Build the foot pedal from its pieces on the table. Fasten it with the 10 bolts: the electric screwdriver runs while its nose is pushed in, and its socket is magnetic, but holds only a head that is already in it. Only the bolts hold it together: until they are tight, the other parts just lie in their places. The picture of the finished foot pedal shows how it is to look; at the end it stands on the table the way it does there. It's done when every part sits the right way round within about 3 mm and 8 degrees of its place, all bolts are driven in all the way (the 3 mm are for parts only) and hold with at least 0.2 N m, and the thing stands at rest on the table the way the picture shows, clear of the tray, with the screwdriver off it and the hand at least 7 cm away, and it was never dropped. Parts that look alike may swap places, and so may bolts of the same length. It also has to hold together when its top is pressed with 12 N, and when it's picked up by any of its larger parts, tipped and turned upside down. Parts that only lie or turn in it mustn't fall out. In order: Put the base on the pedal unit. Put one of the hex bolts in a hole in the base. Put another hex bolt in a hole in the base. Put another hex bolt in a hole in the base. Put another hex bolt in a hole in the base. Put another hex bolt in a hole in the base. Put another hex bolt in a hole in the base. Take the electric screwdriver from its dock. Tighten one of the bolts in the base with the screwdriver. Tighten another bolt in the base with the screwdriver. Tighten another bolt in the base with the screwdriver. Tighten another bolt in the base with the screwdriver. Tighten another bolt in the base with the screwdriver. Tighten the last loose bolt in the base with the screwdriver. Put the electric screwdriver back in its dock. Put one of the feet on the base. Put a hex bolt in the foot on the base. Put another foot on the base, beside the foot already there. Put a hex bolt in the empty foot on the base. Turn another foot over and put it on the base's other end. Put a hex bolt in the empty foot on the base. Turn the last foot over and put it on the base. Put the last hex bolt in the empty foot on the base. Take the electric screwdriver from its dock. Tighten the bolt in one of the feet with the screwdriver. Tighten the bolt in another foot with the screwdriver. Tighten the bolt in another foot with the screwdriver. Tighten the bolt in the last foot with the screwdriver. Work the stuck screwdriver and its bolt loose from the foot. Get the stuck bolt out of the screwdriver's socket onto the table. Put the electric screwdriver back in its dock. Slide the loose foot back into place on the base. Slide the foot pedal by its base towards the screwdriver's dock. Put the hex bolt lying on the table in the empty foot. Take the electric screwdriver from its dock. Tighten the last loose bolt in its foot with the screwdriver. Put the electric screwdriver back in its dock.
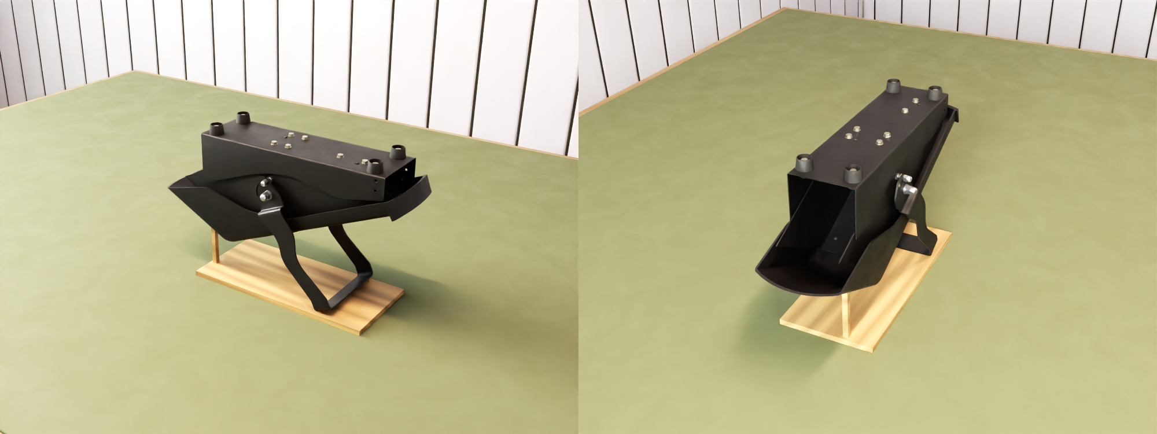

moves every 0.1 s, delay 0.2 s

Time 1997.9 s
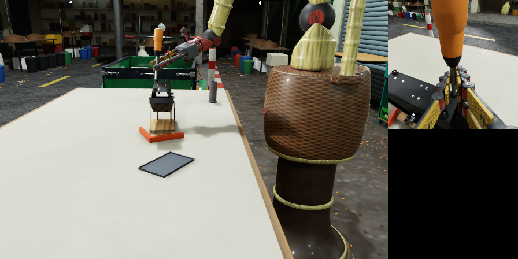C518 R462540577418540458453497588009e560418592

hold
hold
hold
hold
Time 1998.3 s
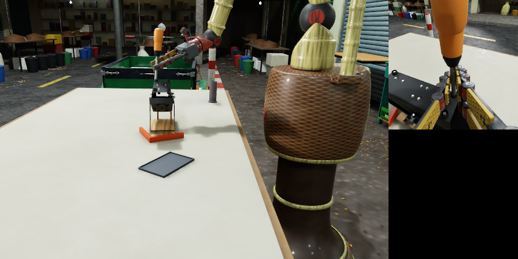C518 R462540577418540458453496588009e560418592

hold
hold
hold
hold
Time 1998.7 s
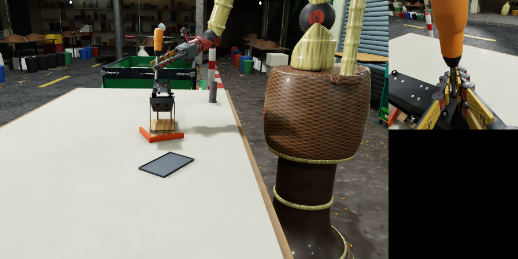C518 R462540577418540458453497588009e560418592

hold
hold
hold
hold
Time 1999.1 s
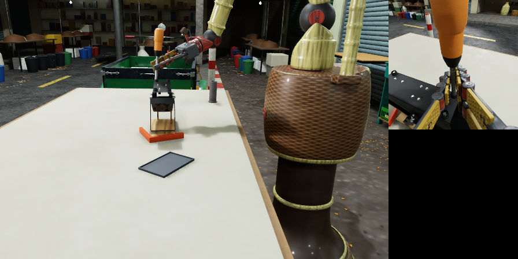C518 R462540577418540458453497588009e560419592

hold
hold
hold
hold
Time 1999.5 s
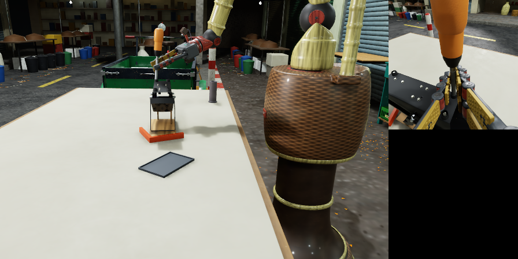C518 R462540577418540458453497588009e560419592

hold
hold
hold
hold
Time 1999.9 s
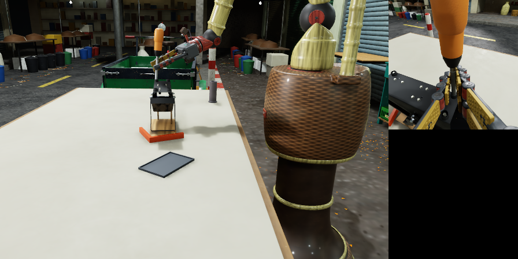C518 R462540577418540458453497588009e560418592

hold
hold
R501499500500498499500
R502499500500496499500
